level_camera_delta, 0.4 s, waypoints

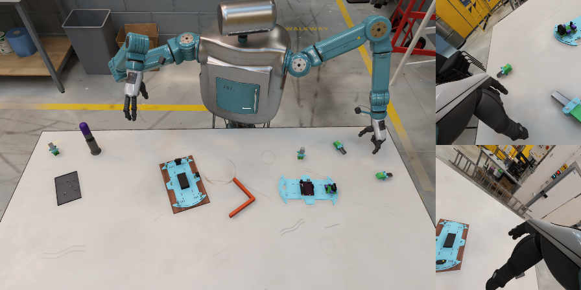R -296 794 844, 0 100 0, -28 0 -96, 96, tips 15 -12 123, 21 106 124, 4 106 125. L 669 1089 909, -13 98 14, -42 -18 89, 57, tips 15 2 125, 15 -96 125, 6 -43 75. Base. Camera 1148, -1 77 64, 100 1 0

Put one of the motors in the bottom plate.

R500500500500500500500 L462498510474490544501t500500500i500500500m500500500
